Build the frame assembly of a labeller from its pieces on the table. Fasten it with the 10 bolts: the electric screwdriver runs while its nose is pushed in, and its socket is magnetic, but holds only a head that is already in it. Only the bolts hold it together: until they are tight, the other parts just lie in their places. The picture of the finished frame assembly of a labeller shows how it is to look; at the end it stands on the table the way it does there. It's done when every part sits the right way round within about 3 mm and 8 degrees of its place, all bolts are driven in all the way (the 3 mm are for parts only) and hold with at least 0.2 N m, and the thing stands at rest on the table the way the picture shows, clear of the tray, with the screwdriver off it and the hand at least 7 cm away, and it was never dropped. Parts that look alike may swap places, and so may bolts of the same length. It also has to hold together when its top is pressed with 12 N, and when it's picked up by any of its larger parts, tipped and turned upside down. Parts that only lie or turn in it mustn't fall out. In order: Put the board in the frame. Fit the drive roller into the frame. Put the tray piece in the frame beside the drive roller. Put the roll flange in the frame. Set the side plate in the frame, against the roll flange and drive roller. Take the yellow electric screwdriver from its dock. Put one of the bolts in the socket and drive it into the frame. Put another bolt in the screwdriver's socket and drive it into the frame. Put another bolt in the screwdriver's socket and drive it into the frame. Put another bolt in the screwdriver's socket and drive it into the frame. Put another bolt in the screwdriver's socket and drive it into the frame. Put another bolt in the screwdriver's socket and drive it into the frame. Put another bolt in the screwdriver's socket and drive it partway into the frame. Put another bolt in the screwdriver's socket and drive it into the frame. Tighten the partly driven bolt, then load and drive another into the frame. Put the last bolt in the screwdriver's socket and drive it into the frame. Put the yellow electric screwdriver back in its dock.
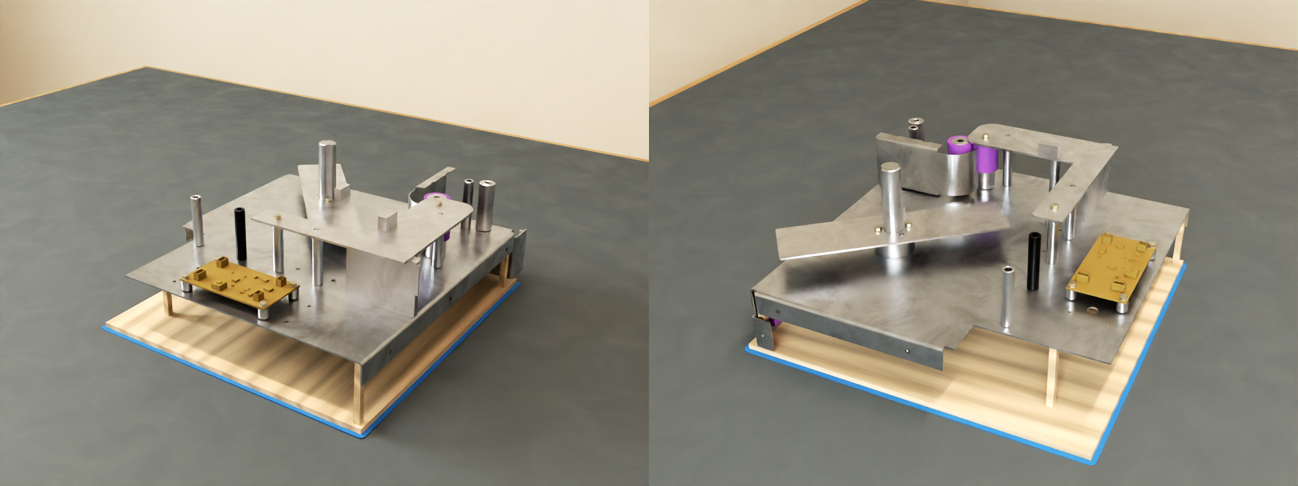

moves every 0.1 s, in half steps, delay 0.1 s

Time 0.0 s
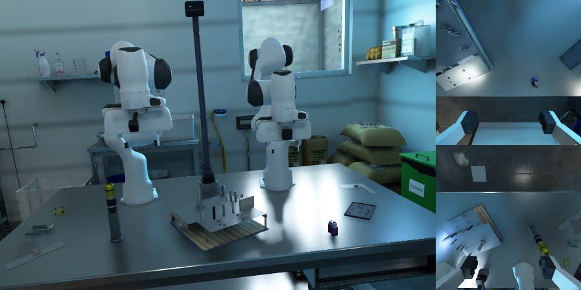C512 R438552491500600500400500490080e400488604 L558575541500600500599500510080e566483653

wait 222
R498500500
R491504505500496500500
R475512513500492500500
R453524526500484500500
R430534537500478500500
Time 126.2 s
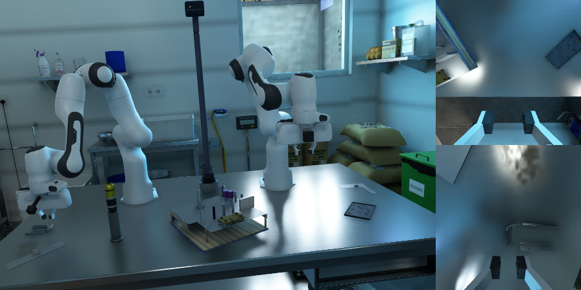C512 R319634552500600500400500502020e364493604 L577578541500600500599500510036e542488648

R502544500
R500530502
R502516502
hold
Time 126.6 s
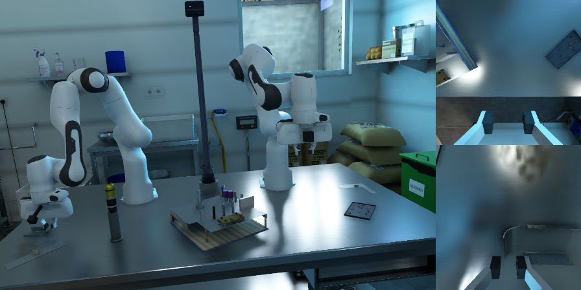C512 R319643552501600500400501505020e358498598 L577578541500600500599500510036e542488648

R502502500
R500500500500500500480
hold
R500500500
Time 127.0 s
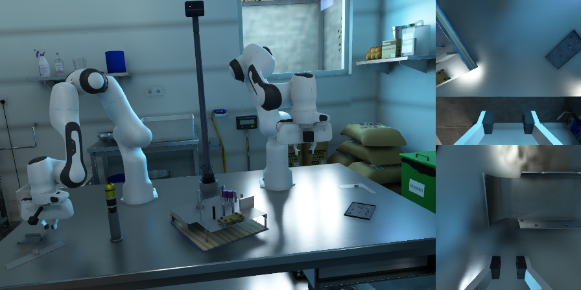C512 R320644552500600500400500505020e358498598 L577578541500600500599500510036e542488648

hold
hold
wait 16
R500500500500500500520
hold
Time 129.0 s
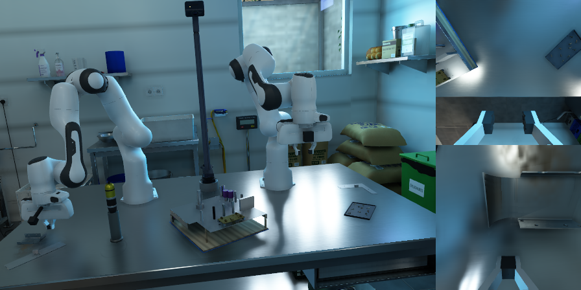C512 R320644552500600500400500505000e358498598 L577578541500600500599500510036e542488648

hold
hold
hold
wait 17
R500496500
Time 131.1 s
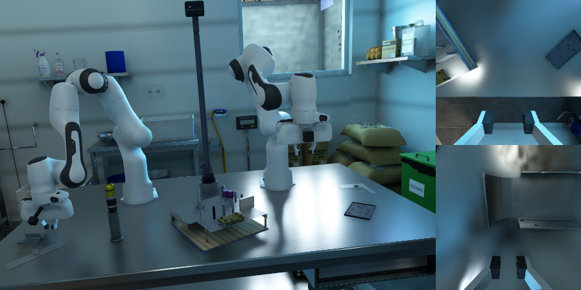C512 R320644552500600500400500505020e358498598 L577578541500600500599500510036e542488648

R500486500
R498472500
R498448500
R498436500
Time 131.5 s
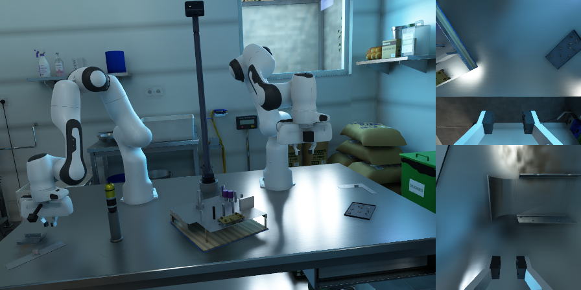C512 R319640552500600500400500505020e360496599 L577578541500600500599500510036e542488648

R498446500
R502470502
R502486500
hold
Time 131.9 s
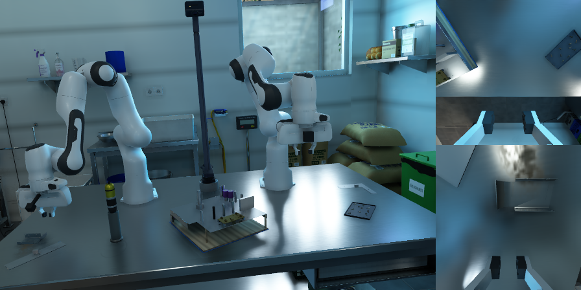C512 R319630553500600499400500505020e366491606 L577578541500600500599500510036e542488648

hold
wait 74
R501498492
R506496479
R511492454
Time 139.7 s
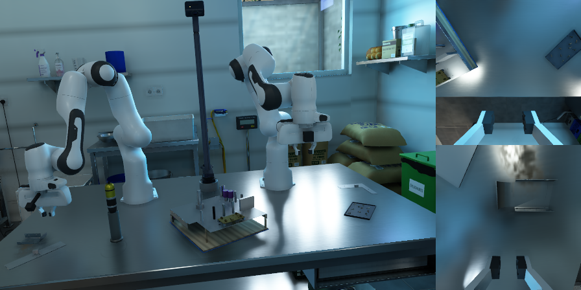C512 R320630552500600500400500505020e367491606 L577578541500600500599500510036e542488648

R514488430500500502500
R513492424
R510500436
R505510461
